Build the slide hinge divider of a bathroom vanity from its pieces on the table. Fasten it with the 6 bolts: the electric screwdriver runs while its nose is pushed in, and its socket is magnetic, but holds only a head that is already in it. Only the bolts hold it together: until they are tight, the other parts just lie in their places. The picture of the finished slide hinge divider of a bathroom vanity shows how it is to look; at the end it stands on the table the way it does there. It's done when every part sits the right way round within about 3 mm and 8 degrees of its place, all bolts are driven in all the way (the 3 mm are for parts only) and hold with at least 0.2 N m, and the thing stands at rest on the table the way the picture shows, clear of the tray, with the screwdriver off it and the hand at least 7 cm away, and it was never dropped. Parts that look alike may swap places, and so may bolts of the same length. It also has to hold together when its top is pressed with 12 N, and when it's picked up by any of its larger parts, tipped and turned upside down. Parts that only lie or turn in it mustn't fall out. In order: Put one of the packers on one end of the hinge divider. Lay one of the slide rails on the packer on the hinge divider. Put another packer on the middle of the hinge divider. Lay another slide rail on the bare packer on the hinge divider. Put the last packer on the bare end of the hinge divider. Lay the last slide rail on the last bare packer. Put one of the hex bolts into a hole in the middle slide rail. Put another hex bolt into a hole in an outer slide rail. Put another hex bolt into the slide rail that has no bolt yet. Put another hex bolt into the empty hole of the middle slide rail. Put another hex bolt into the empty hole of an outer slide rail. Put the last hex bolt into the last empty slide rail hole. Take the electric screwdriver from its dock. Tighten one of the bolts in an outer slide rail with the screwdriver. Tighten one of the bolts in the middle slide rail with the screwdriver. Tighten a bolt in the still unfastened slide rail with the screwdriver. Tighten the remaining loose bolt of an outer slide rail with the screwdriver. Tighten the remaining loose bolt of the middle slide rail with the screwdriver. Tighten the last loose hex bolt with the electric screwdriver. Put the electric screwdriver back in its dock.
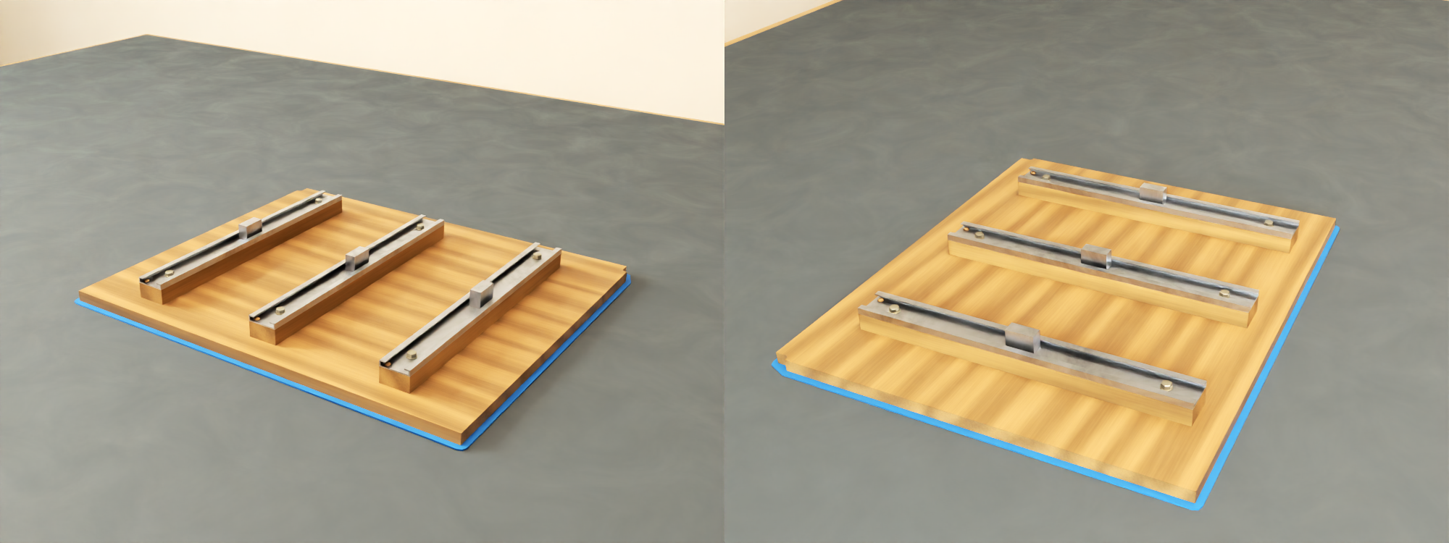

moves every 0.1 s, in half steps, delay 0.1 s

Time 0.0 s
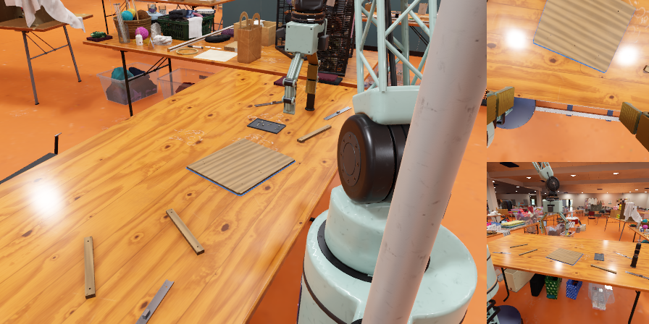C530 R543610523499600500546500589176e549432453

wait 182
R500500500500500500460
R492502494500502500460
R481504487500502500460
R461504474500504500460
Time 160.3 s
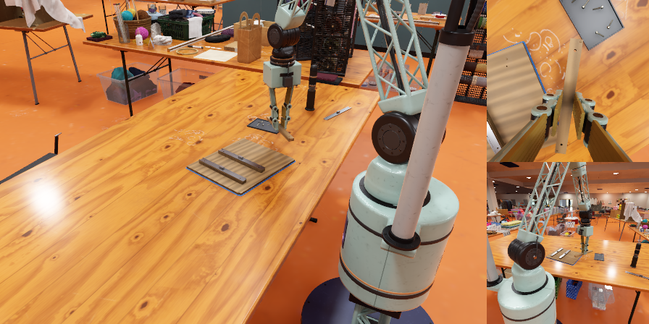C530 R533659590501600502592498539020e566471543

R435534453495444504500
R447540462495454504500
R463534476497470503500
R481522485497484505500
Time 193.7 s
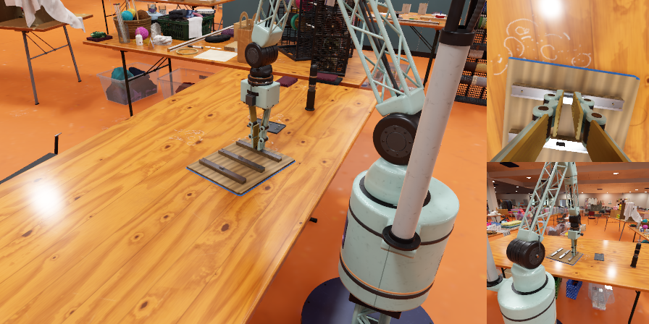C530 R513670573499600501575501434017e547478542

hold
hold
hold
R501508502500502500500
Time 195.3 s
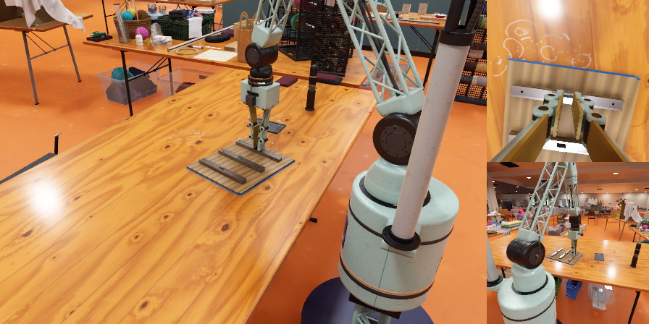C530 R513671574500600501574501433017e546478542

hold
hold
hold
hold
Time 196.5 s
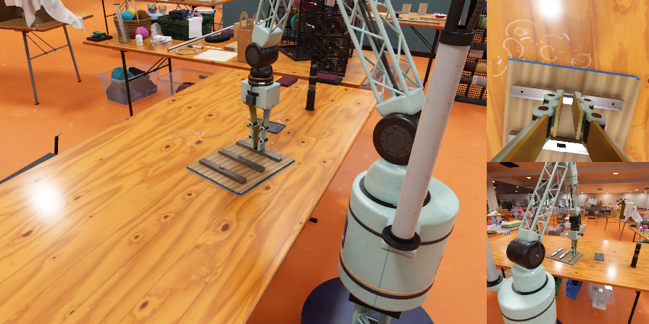C530 R513671574500600501574501433017e546478542

hold
R500504500500500500517
hold
hold
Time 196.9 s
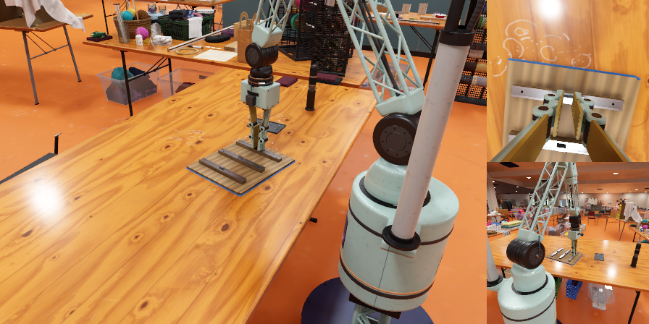C530 R513671574500600501574501433017e546478542

hold
hold
hold
R498498499
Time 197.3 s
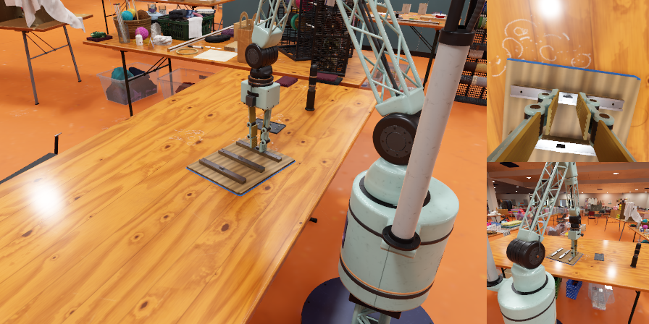C530 R513671574500600501574501433034e546478543

R498496499
R500492500
R502474501
R502454501
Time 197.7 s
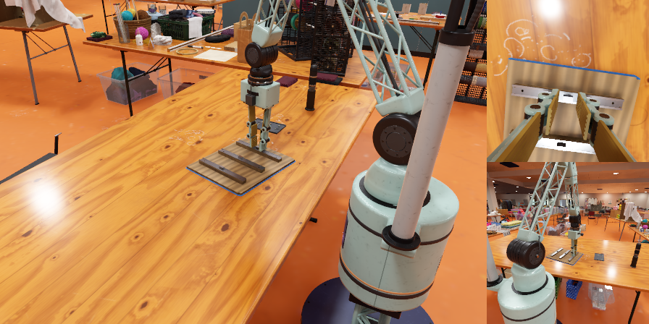C530 R513668574499600501574501433034e548476541

R500454500
R500470500
R500486500
hold
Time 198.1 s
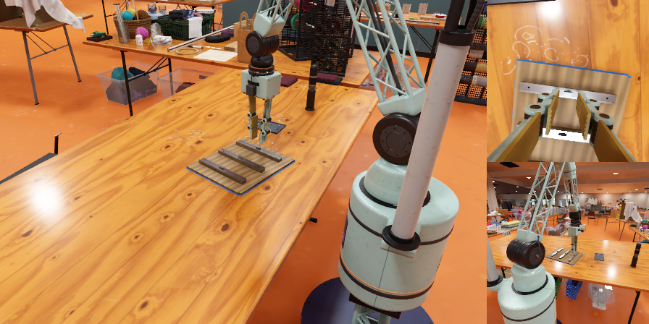C530 R513661574499600501574502433034e553473536

hold
hold
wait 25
R501498502500502500540
R503494510500506500540
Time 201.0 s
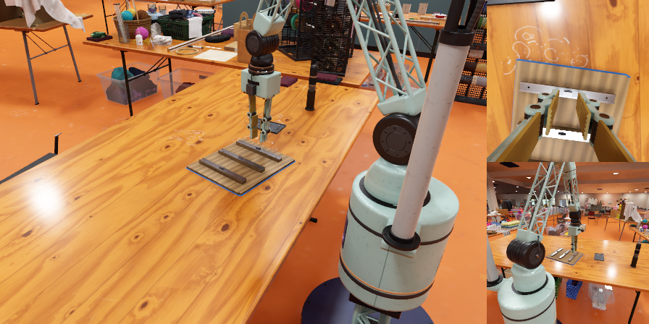C530 R513661574499600501574501433034e553472536

R507488523500514500540
R512484540500528500540
R519484555500540500540
R527486573499550498540
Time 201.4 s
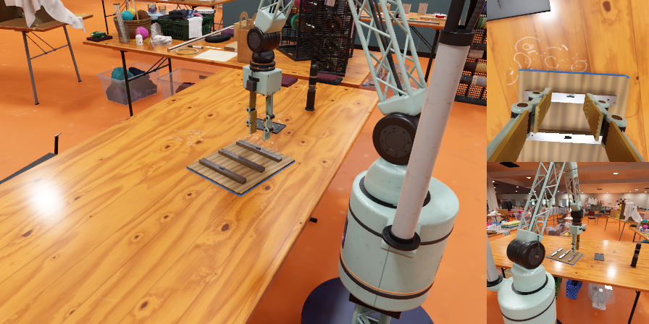C530 R515658580499600501563501422075e557472538

R530490585499556498540
R532498591502560499528
R530504591504560499500
R526506592503560497500
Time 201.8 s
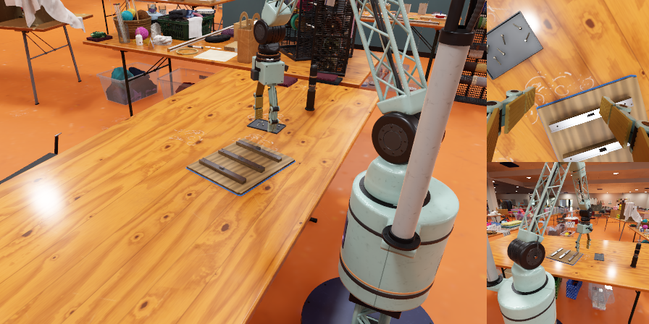C530 R521657599499600500524500403125e562475549

R525504595503558497500
R525504595504558499500
R525510595504558499500
R525518589503554497500
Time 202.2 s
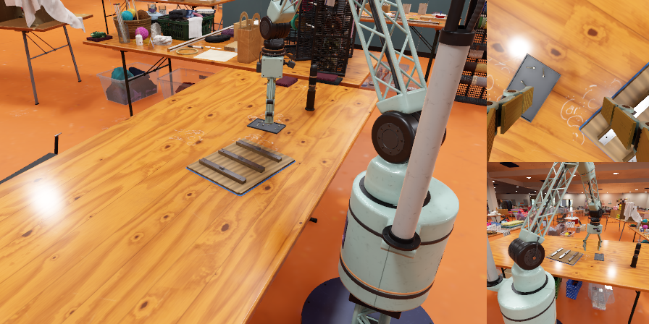C530 R527658621500600499479499402125e564481561

R521524577505548496500
R514524552506534498500
R507518531506518498500
R502508512
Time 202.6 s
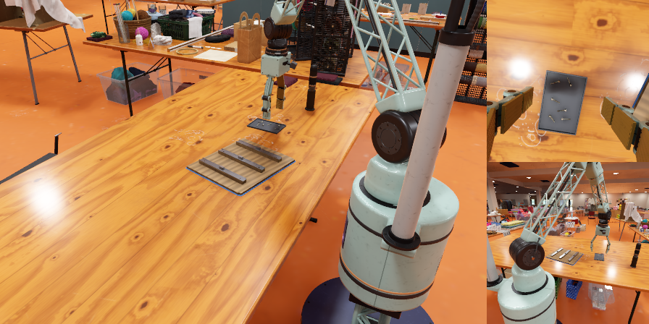C530 R531662635500600498450499413125e565486569

R499502502504500499500
hold
hold
hold
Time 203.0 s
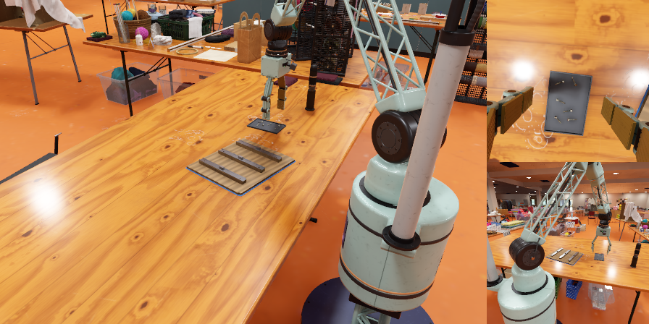C530 R531663636501600500448501414125e565486570

hold
hold
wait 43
R501498502501500502460
R499494504500498506460
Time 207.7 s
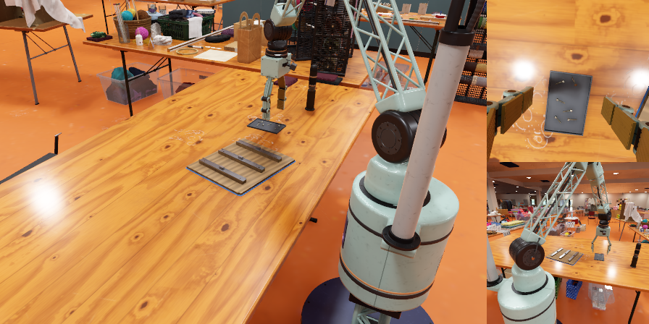C530 R531663636501600501448501414125e565486570

R498490507499492511460
R497486509497486518460
R495484512497482524460
R496488514499480530460
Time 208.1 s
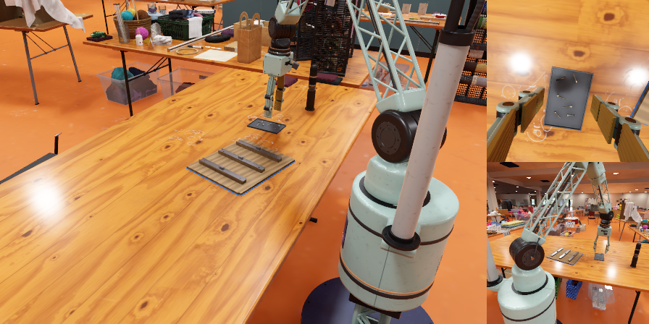C530 R530661637494600500453497412081e568485570

R494492514499480532470
R494496514499480532500
R492500515502480533500
R492504515502480533500
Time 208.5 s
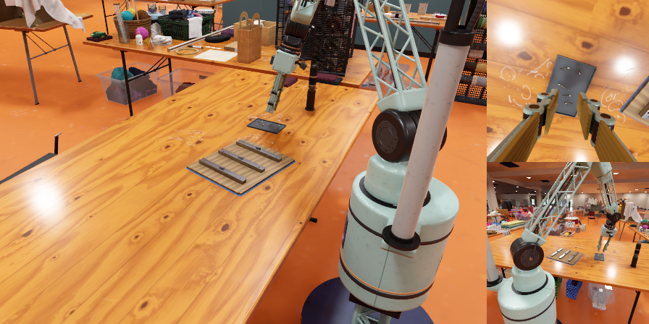C530 R529659640472596496471487405036e579486576

R494506514502480535500
R492506515505480538500
R492508515508480539500
R491512517509478543500
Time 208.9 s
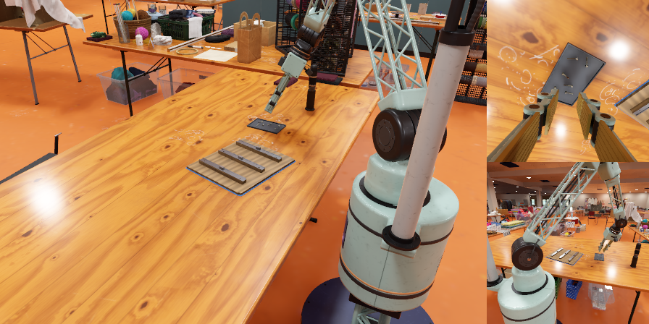C530 R528660643450587492490486402036e587492586

R491516517510478547500
R491526519513480548500
R491536517513482544500
R490542514511488534500
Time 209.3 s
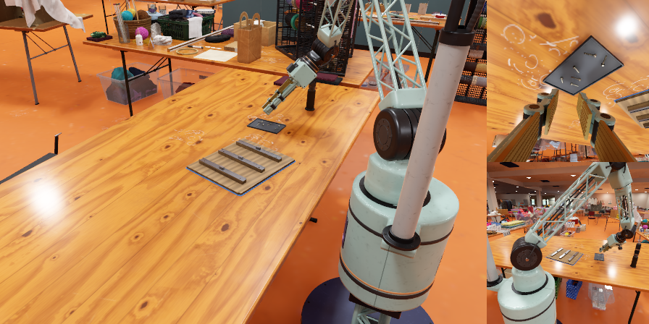C530 R526665646428569488510494401036e595507602

R487538506507494523500
R490530501
R494518500
hold
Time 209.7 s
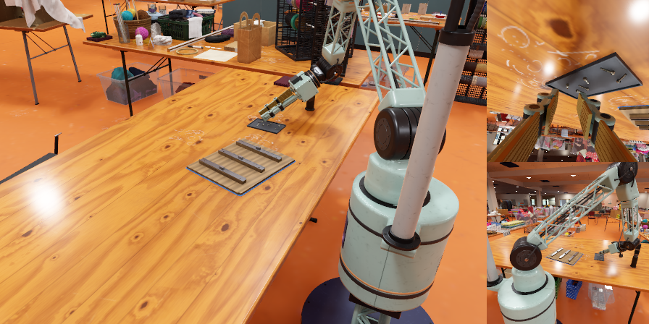C530 R524672648420559487516500401036e596517610

hold
hold
hold
hold
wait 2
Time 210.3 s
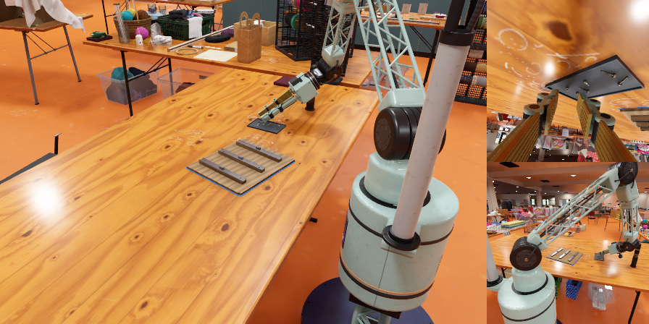C530 R523672648420559488515500401036e596517610

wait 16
R498502501501500502476
R494504502
R490506501500500500500
R488506502
R492506500
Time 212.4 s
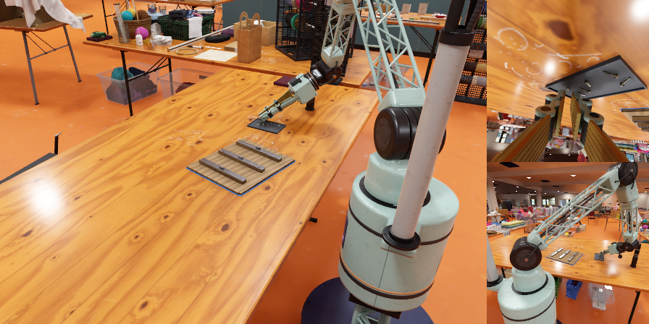C530 R522673648420559488515500401013e595518611

R496506501
R500506500
R500506500
R500506500
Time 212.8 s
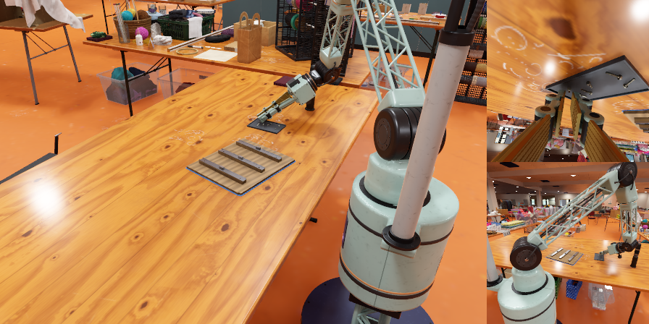C530 R521674648420559488515500401012e594519611

R500506500
R500504500
R502504499
R502506499
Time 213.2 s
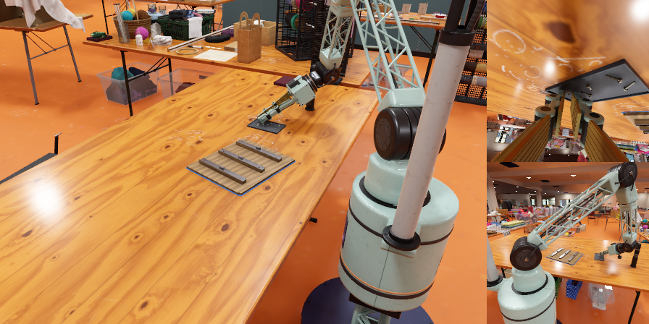C530 R521675648420558488515500401012e595519612

R500500500
hold
hold
hold
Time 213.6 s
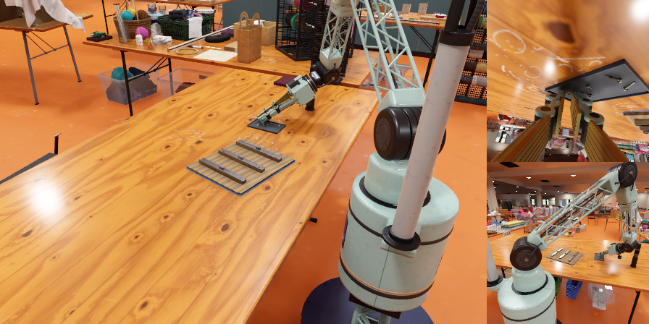C530 R521675648420558488515500401012e595519612

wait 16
R502500499
R504502499
R504502499500500500488
R502500501
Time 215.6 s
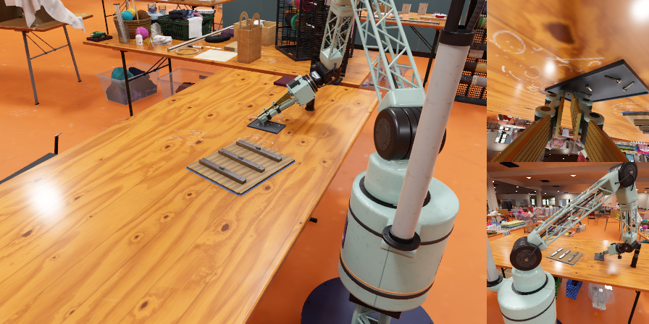C530 R521675648420558488515500401012e595519612

R502502499
R500506500
hold
hold
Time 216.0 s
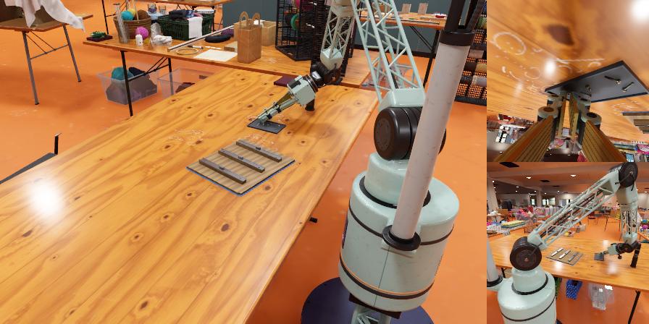C530 R522675648420558488515500401006e595519612

R500504500
R500500500
R500494500
R500484500
R501476502
R501468502
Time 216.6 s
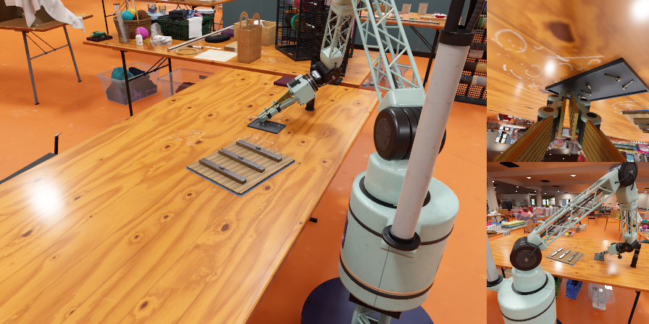C530 R522674648420558488515500401006e595518611

R498462501
R498460499
R496466499
R498474499
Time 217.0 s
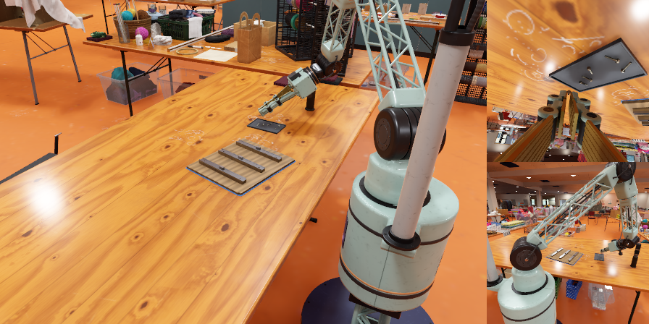C530 R521665648420559488515500401006e595511605

R499484498
hold
hold
hold
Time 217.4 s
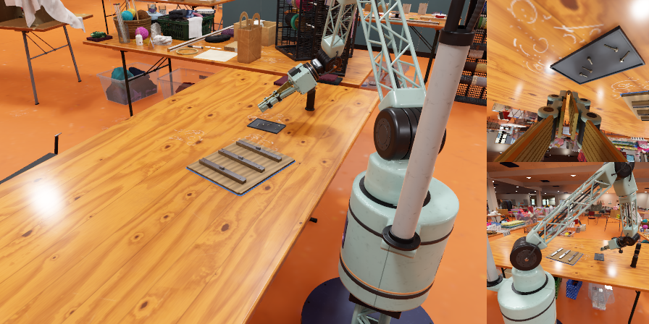C530 R521662648420559488515500401006e595509604

hold
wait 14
B500503500
B500513500
B500528500
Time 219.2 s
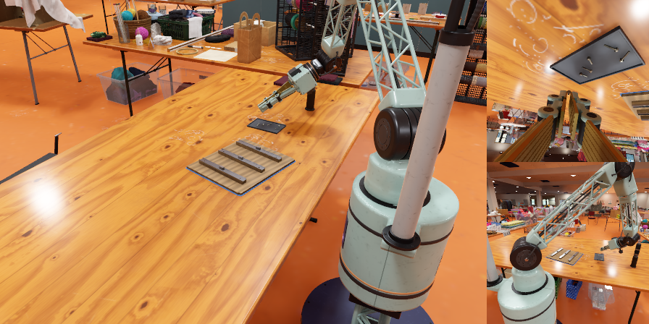C530 R521662648420559488515500401006e595510604

B500541499
B500546499
B500543499
B500533500
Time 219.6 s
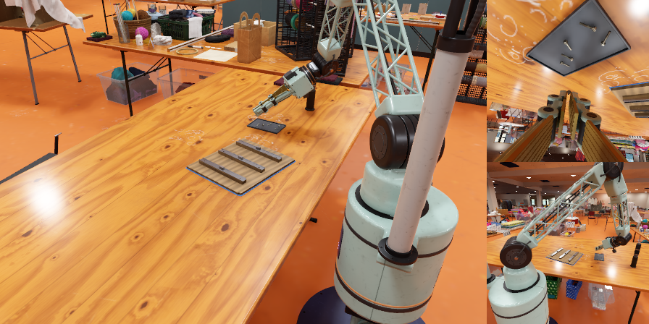C530 R514662634420558488515500401006e588510590

B500518500
hold
hold
hold
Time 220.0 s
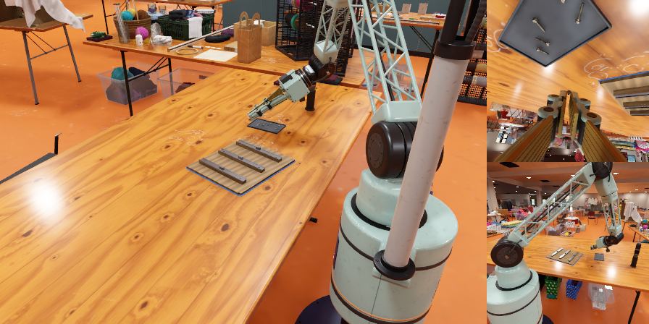C530 R510662625420559489514500401006e584509581

hold
hold
hold
hold
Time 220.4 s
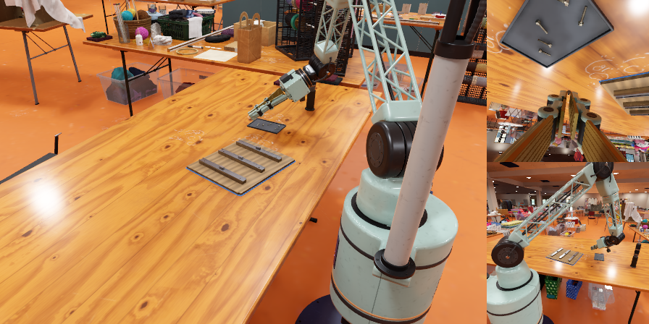C530 R510662626420559488515500401006e584510582

hold
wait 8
R499496496506494500500
R495490489516486499500
R489482478533474498500
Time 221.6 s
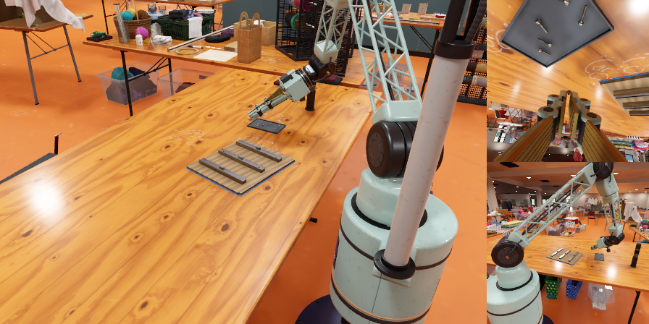C530 R510662626420559488517502401006e584509582

R486476467547460498500
R481474460558448497500
R478478456562438498500
R476484455565432499500
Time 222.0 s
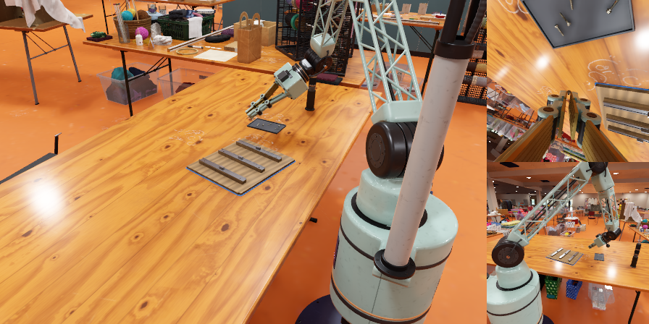C530 R507657617425565486548538421006e578500572

R474488456563430502500
R476494455561428502500
R478498455559428503500
R476500455557426503500
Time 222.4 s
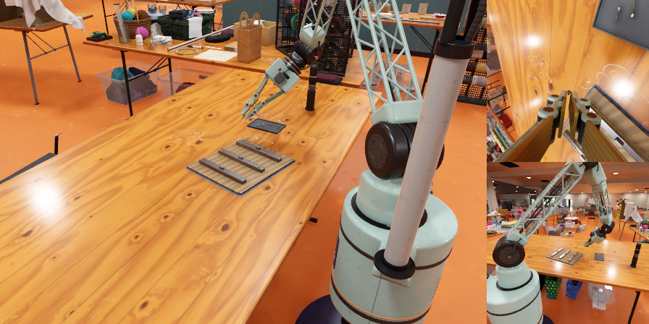C530 R502655609432571481573563474006e573495566

R474500456556424504500
R475500453552422507500
R475500453550420508500
R477500453549420508500
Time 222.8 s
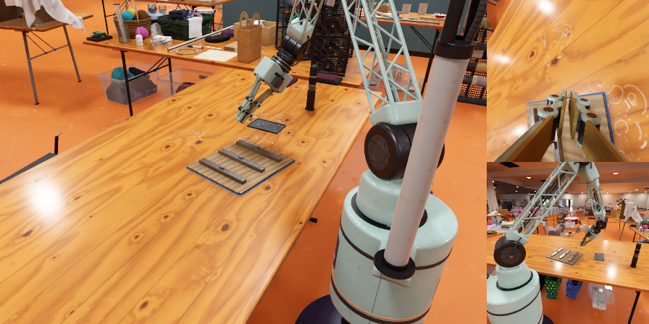C530 R498655599441578476565562544006e565491559

R477502451545418509500
R477504453541418512500
R476504455540416513500
R478508455538414514500
